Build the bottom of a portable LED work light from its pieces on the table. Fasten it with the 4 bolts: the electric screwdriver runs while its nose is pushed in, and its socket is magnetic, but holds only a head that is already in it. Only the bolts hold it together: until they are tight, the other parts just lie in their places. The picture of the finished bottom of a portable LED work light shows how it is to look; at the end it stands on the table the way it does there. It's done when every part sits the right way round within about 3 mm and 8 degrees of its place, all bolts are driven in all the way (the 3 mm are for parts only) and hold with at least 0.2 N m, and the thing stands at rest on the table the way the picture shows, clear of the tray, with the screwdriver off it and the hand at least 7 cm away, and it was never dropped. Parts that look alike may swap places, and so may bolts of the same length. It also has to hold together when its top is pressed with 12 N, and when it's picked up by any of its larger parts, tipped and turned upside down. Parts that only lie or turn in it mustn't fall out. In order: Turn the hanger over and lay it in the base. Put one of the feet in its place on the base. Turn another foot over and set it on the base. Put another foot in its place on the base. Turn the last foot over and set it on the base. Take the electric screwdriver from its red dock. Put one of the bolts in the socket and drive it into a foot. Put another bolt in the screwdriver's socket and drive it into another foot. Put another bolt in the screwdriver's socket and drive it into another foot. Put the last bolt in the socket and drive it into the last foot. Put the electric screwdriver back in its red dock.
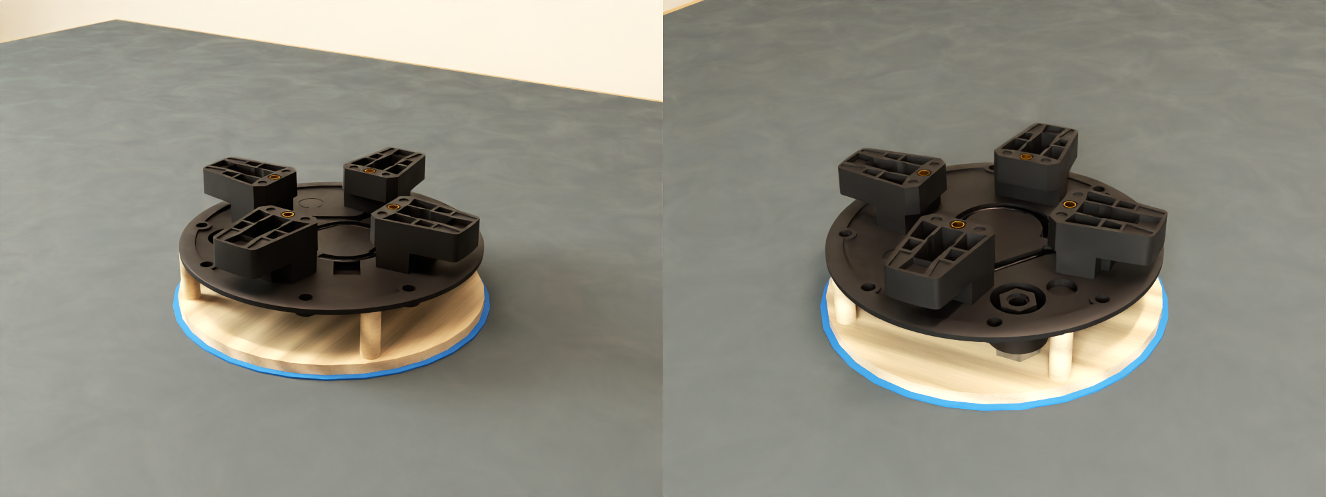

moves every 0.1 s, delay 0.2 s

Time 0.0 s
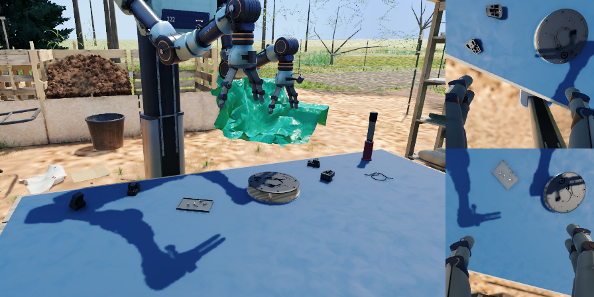C519 R516537472501600502577498564126t500425646i512574647m488574647e459502523 L563561559500600501425501434126t500575645i512426647m488426647e511525616

R499499501 L499499501
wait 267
R499500501 L499500500
R499504501 L499504500e501504499
R499510501e500511498 L499510501e501511499
R499517501e500517498 L499517501e501518499
R499521500e501522498 L499522501e501523499
R499526500e501527498 L499526500e501528499
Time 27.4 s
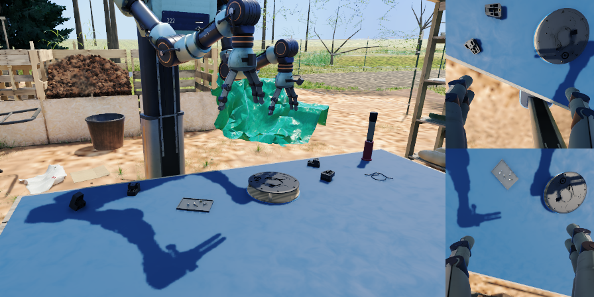C519 R516539472501600502577498564126t500425646i512574647m488574647e459504523 L563563559500600501425501434126t500575645i512426647m488426647e511527616

R499530501e501531498 L499530500e502532498
R499532501e501536498 L499532501e502537498
R499532501e502539497 L499532501e503542497
R499533501e503543496 L499533501e503546496
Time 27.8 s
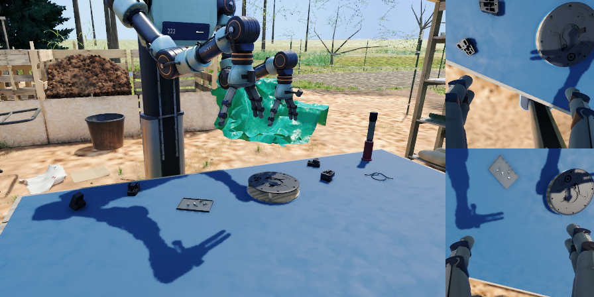C519 R516551472501600502577498564126t500425646i512574647m488574647e459514523 L563575559500600501425501434126t500575645i512426647m488426647e511537617

R499530501e505544495 L499530501e504549495
R499527500e506543494 L500526501e505550494
R500523500e507542494 L500523501e505549493
R500517500e507537494 L499518500e505545493
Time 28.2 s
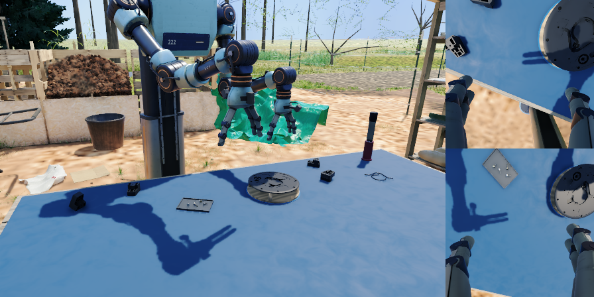C519 R515566472502600502577497564126t500425646i512574647m488574647e458526524 L563590559500600501425501434126t500575645i512426647m488426647e510547618

R500509501e507530494 L499511500e505538492
R500504501e507522494 Le505529493
Re505514495 Le504520494
R499498500
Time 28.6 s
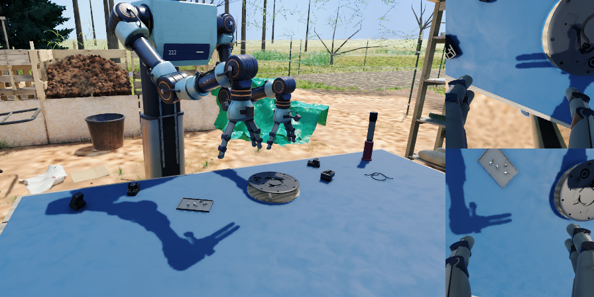C519 R515574472502600502577497564126t500425646i512574647m488574647e458535524 L563598559500600501425501434126t500575645i512426647m488426647e510557617

hold
hold
hold
L499500501
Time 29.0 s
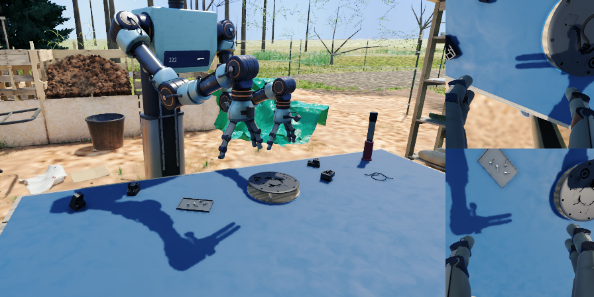C519 R516574472501600502577498564126t500425646i512574647m488574647e459539523 L563598559500600501425501434126t500575645i512426647m488426647e511562616

hold
hold
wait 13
L501501500500503500500t500492500i500509500m500509500
L506504499500508500500t500488500i500512500m500512500
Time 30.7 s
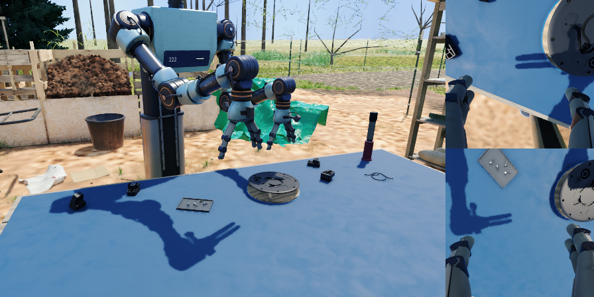C519 R515574472501600502577498564126t500425646i512574647m488574647e459539523 L563598559500600501425501434126t500575645i512426647m488426647e511562616

L509506498500512500500t500489500i500511500m500511500
L511507498500514499500t500491500i500511500m500511500
L512508499500516499500t500493500i500511500m500511500
L512508499500516500500t500494500i500511500m500511500
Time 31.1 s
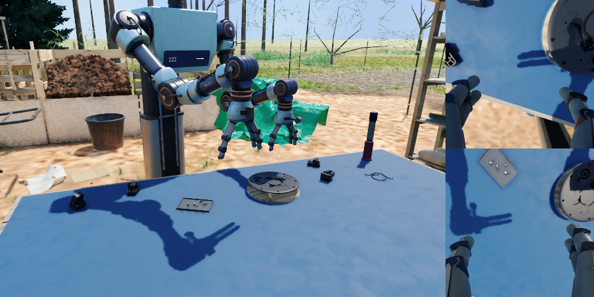C519 R515574472501600502577498564126t500425646i512574647m488574647e459539523 L564599558500600501420501440113t500566646i512436647m488436647e514562616

R499499501 L511507498500515500500t500494500i500511500m500511500
L511507498500515500500t500494499i500511497m500511497
L511508498500516500500t500493499i500511493m500511493
L511508497499516500500t500492500i500512488m500512488
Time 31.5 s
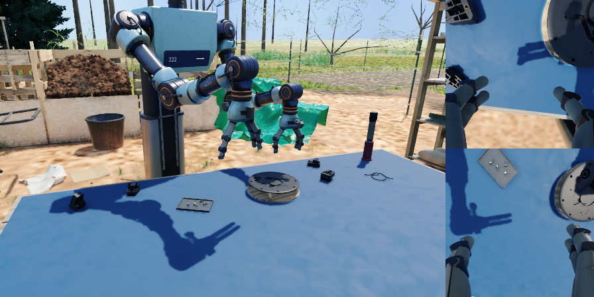C519 R515574472501600502577498564126t500425646i512574647m488574647e459539523 L570603557500600501408501460092t500557646i512448647m488448647e518561616

L512508497499516500500t500491498i500512486m500512486
L512508497500515499500t500491495i500511490m500511490
L512508497500515500500t500491491i500511495m500511495
L512508497500515500500t500490488i500510499m500510499
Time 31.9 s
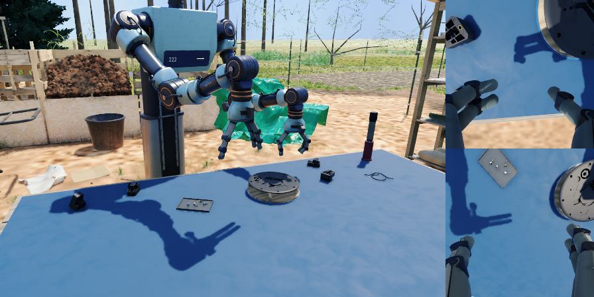C519 R516574472501600502577498564126t500425646i512574647m488574647e459539523 L575608555500600501401500486065t500548645i512466636m488466636e522560615

L513508498499516500500t500489489i500512500m500512500
L512508498499515500500t500490493i500505500m500505500
L513509498500515500500t500492497i500506500m500506500
L513508497500516500500t500494499
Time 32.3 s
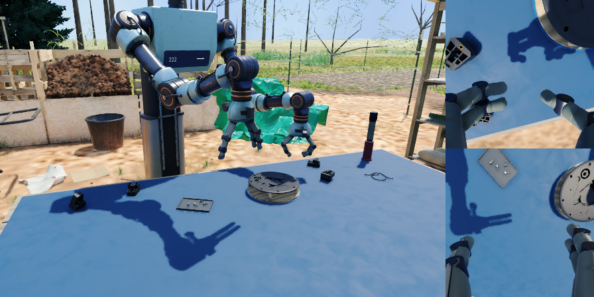C519 R516574472501600502577498564126t500425646i512574647m488574647e459539523 L581612554500600501400500509039t500534633i512478631m488478631e527558614

L512508497499516499500t500495500
L512508498499515499500t500493500
L512508498499515500500t500494500
L513508497499515500500t500494500
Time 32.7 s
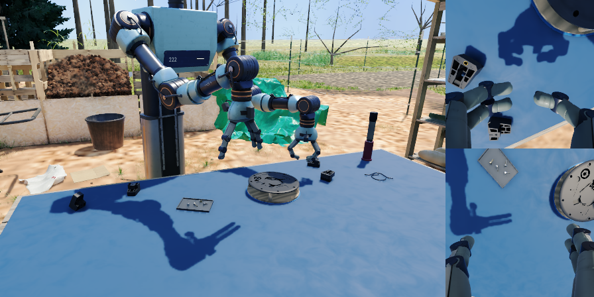C519 R516574472501600502577498564126t500425646i512574647m488574647e459539523 L587616552500600501406500533025t500526630i512483631m488483631e531555611

L512508497500514500500t500500499i500501499m500501499
L511507497500513500500t500498499i500502499m500502499
L508504498499510500500t500497497i500504498m500504498
L503502499t500496498
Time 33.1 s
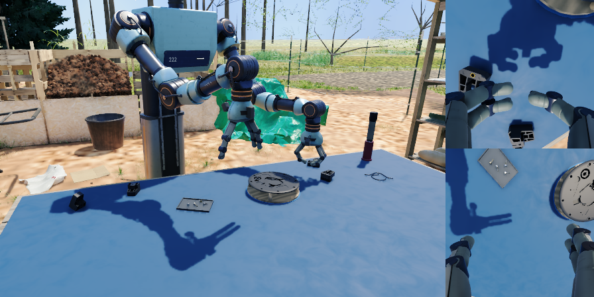C519 R516574472501600502577498564126t500425646i512574647m488574647e459539523 L592620551500600501415499553018t500519630i512484631m488484631e536552609

Lt500498501i500499501m500499501
hold
Li500497501m500497501
hold
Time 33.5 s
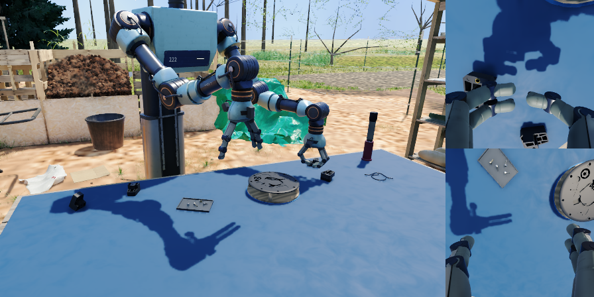C519 R516574472501600502577498564126t500425646i512574647m488574647e459539523 L594622550500600500420500560013t500517629i512486630m488486630e538550607

B500502499
B500508496
B500515491
L500499502 B500523487
L501499503500500500500 B499531483
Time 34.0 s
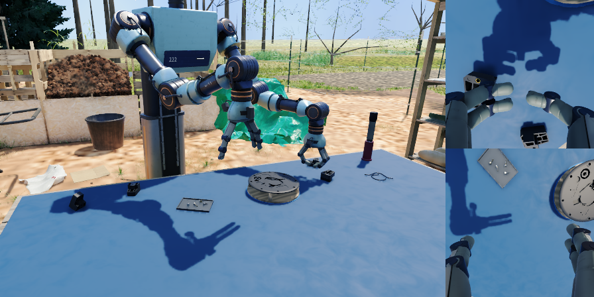C519 R515574472501600502577497564126t500425646i512574647m488574647e460539524 L595622550500600500420500560016t500517630i512484630m488484630e539550608

B499538479
B500545475
B501551472
B500555470
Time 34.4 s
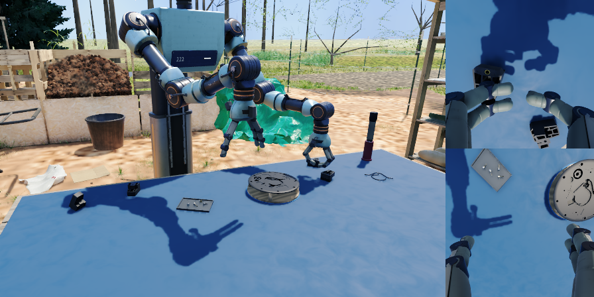C519 R518574477502600502580497560126t500425646i512574647m488574647e465539531 L601621551500600501423500564016t500517630i512484630m488484630e548550611

B500561466
B501565463
B501566462
B501569461
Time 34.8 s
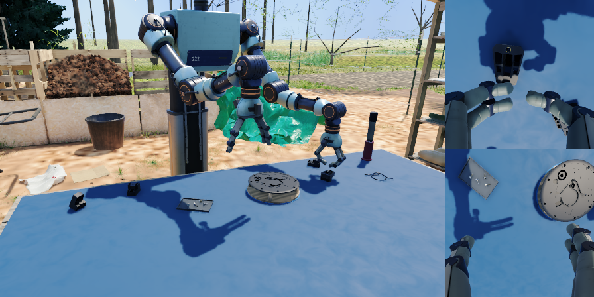C519 R524574485502600502585497552126t500425646i512574647m488574647e476539545 L613621552500600501430500571016t500517630i512484630m488484630e566550617

B501570461
L499499500 B501572460
B500571461
B500570461
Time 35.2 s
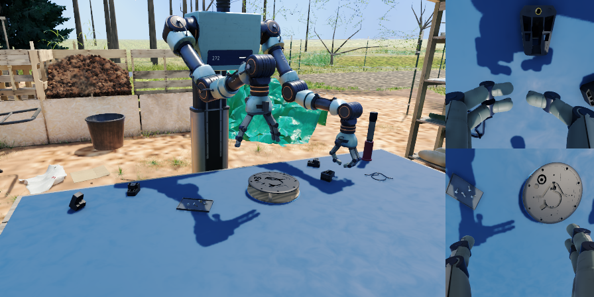C519 R532574496502600502591498542126t500425646i512574647m488574647e492539560 L629621551500600501439500579016t500517630i512484630m488484630e589550621

B501567462
B501567462
B501563465
B500558468
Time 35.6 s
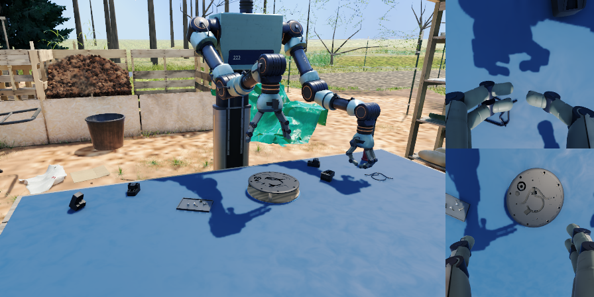C519 R543574506502600501595498531126t500425646i512574647m488574647e509539574 L645622549500600500448500586016t500517630i512484630m488484630e613550623

B500552471
B500548473
B500542476
B500535480
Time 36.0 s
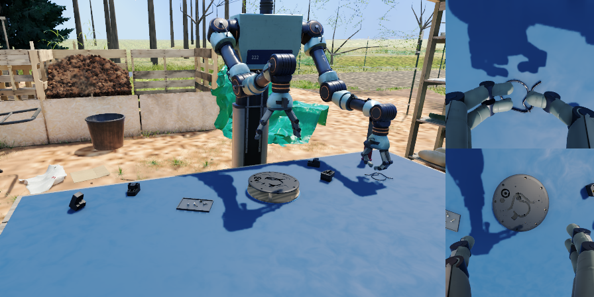C519 R552574512502600501598498521126t500425646i512574647m488574647e525539584 L658622545500600500457500590016t500517630i512484630m488484630e634550622

B500528484
B500520489
B500512493
B500505497
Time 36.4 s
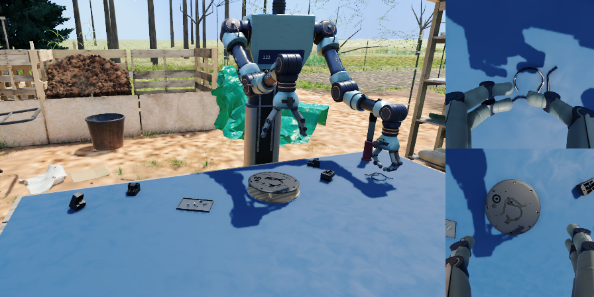C519 R558574516502600501599498515126t500425646i512574647m488574647e536539589 L665622542500600501463500593016t500517630i512484630m488484630e646550620

hold
hold
hold
hold
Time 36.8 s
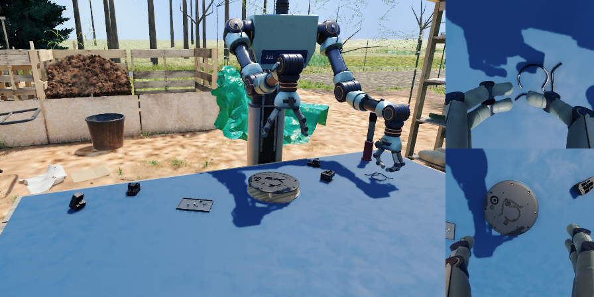C519 R558574516502600501599498514126t500425646i512574647m488574647e538539590 L667622542500600501464500593016t500517630i512484630m488484630e649550620

hold
hold
hold
hold
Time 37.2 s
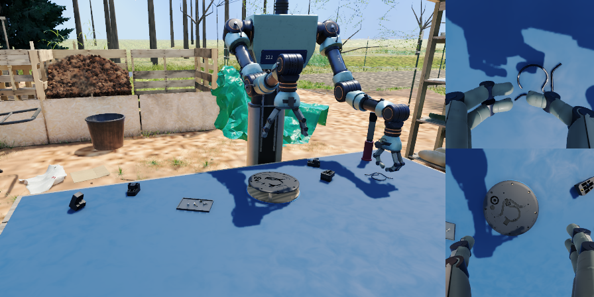C519 R559574517502600501599498514126t500425646i512574647m488574647e538539590 L667622542500600501464500593016t500517630i512484630m488484630e649550620

hold
hold
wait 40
L499500501
L499507500
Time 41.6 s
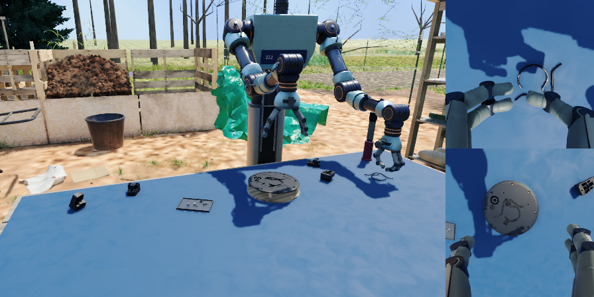C519 R558574516502600501599498514126t500425646i512574647m488574647e538539590 L667622542500600501464500593016t500517630i512484630m488484630e649550620

L498515499
L497519498
L497518498
L498514499
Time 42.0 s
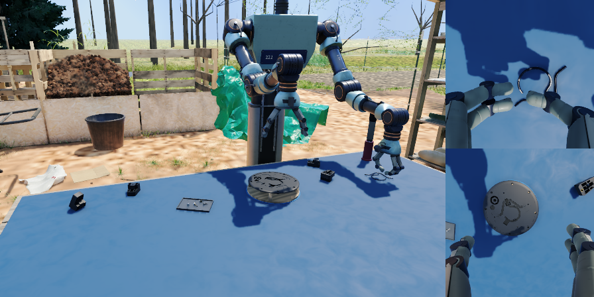C519 R558574517502600501599498514126t500425646i512574647m488574647e538539590 L666627541500600501464499593016t500517630i512484630m488484630e648550619

L499510500
L500507500
L500505501
hold
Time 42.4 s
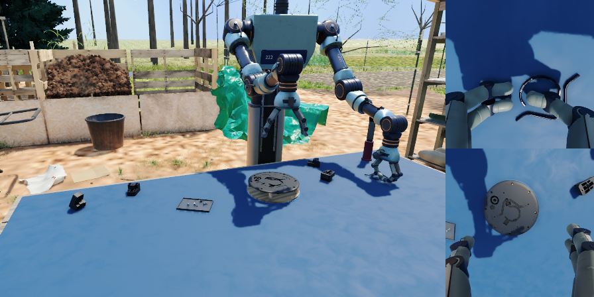C519 R558574516502600501599498514126t500425646i512574647m488574647e538539590 L666633540500600501464499593016t500517630i512484630m488484630e648548615

hold
hold
Lt500496500i500504500m500504500
Lt500498500i500501500m500501500
Lt500496498i500502499m500502499
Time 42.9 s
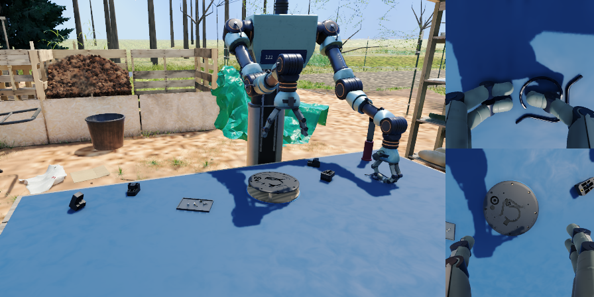C519 R558574517502600501599498514126t500425646i512574647m488574647e538539590 L666634540500600501464500593015t500517629i512484630m488484630e648547615

Lt500495497i500503498m500503498
Lt500495498
Lt500497499
L499499502t500498500i500502500m500502500
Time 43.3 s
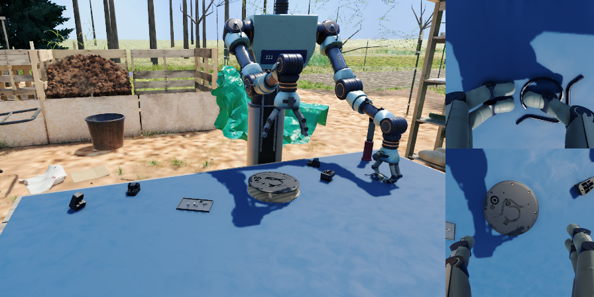C519 R558574516502600501599498514126t500425646i512574647m488574647e538539590 L666634540500600500464500593008t500512627i512487629m488487629e648547614

Li500502500m500502500
Lt500498500
Li500502500m500502500
Lt500498499i500502500m500502500
Li500502500m500502500
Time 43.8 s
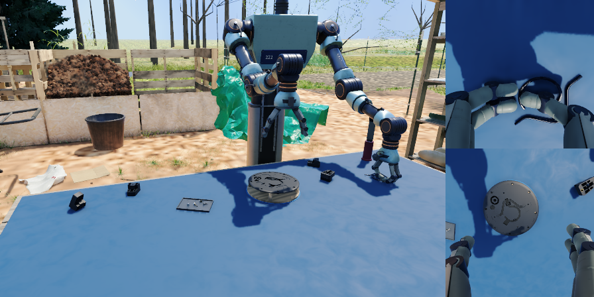C519 R558574517502600501599498514126t500425646i512574647m488574647e538539590 L666634540500600500464500593003t500509627i512490628m488490629e648547615

Lt500498500i500502500m500502500
hold
Lt500498500i500502500m500502500
hold
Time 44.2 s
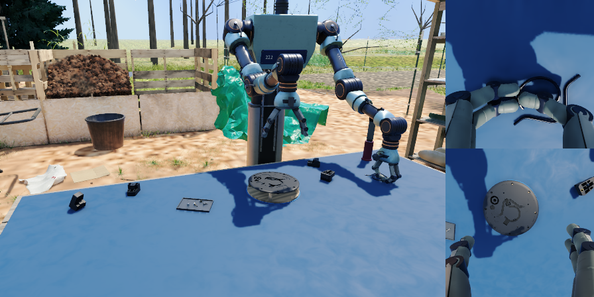C519 R558574517502600501599498514126t500425646i512574647m488574647e538539590 L666634540500600500464500593000t500508627i512492628m488491629e648547615

Lt500498499i500502500m500502500
hold
Lt500497499m500503500
hold
Li500502499
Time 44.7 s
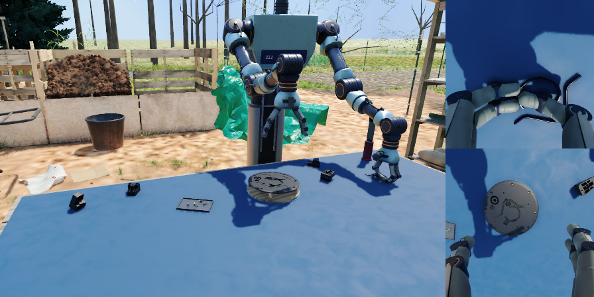C519 R558574517502600501599498514126t500425646i512574647m488574647e538539590 L666634540500600500464500593000t500507628i512492629m488492629e648547615

Li500503499m500503499
Lt500497498
hold
hold
hold
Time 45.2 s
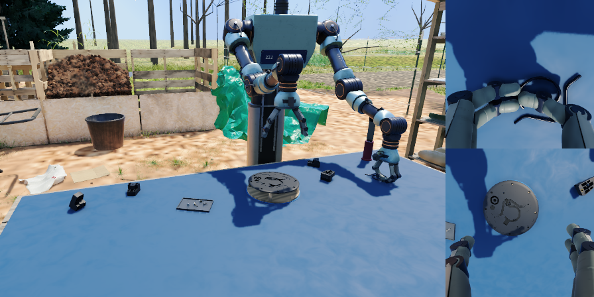C519 R558574517502600501599498514126t500425646i512574647m488574647e538539590 L666634540500600500464500593000t500507628i512493629m488492629e648547615

hold
hold
hold
hold
hold
Lt500496498
hold
hold
hold
hold
hold
hold
Li500503499
hold
hold
hold
hold
hold
Lt500496497
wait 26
Lm500503500
R500500502500500499500t500506500i500494500m500494500 L500497501
R503504503501501497500t500512500i500488500m500488500 L499489501
R506509504501502495500i500489500m500489500 L499479501m500503499
R509514507502503493500t500510499i500490499m500490499 L500473502
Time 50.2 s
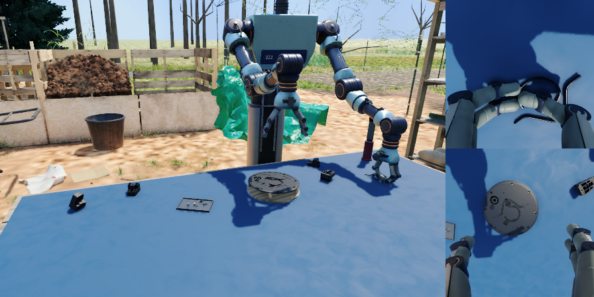C519 R559574517503600501599497514126t500426646i512572647m488572647e538539590 L666634540500600501464499593000t500507628i512493630m488492630e648547615

R511518510503504490500t500507500i500489500m500489500 L499471503500499501500t500497498i500501500m500501500
R515522513504506487500t500506500i500489500m500489500 L495472503500496503500
R517523515505508485500t500506500i500488500m500488500 L489474503500491506500
R518522516507508485500t500506500i500489498m500489498 L482481505500484511500t500496497
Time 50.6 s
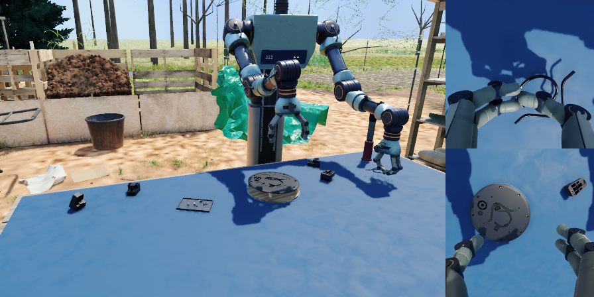C519 R562579518511599504599489510104t500439646i512559647m488559647e536542592 L666625540500600500464500593000t500507628i512493630m488493630e648550619

R518520517507509484500t500507500i500489494m500489494 L476487508500478516500i500503499m500503499
R518518518508510484500t500508500i500488488m500488488 L473490509501475518500t500495496
R517516519509510484500t500509499i500487486m500487486 L472490510503475519500i500504498m500504498
R516513519510511484500t500509495i500489489m500489489 L472490509505475520500
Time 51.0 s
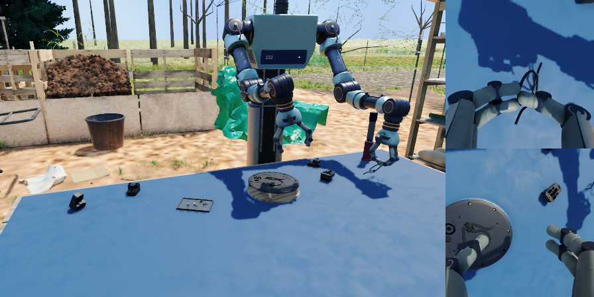C519 R572589525536593510593465495079t500447646i512543645m488543645e532547597 L658615542485599498444493582000t500507629i512493630m488492631e650552623

R515511519511511484500t500509491i500490494m500490494 L472491509507475520500
R513508517511511485500t500509488i500491498m500491498 L472491508508475519500
R511506516511511486500t500512488i500495500m500495500 L473491507510476519500
R509505516511511486500t500510492i500496500m500496500 L474491508511477520500
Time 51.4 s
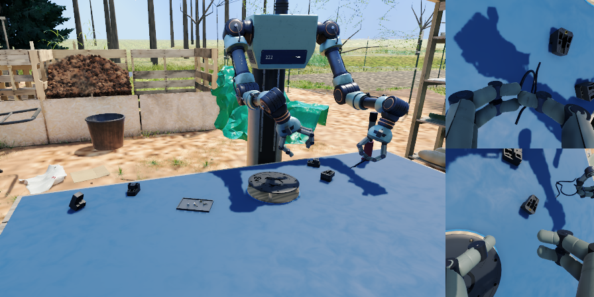C519 R580594533558580516580447474053t500458642i512529631m488529631e528552602 L645612545459591493422469555000t500507629i512493630m488493630e652555629

R508503515512511486500t500508496 L475491509512477520500
R507501515513511486500t500506499 L475492509513478520500
R506499514513511487500t500505500 L474493509514480521500
R504499513513511488500t500504500 L473493508516480521500
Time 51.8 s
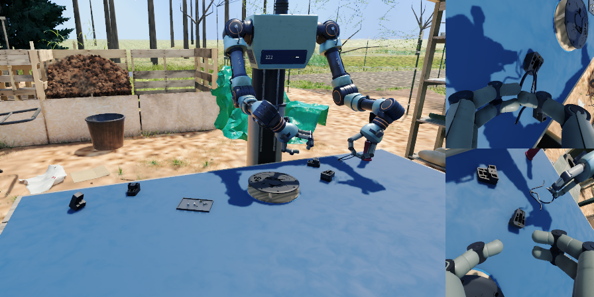C519 R584596539576563517562439451035t500471630i512523630m488523630e524556608 L633608548438577487422441519000t500507629i512493630m488493630e652557635

R503498512513511488500 L473492507517481521500
R502497510514511487500 L473492507517482521500
R500496509514510488500t500501500 L474492508518483520500m500503499
R498495508515510488500 L474493508519484521500
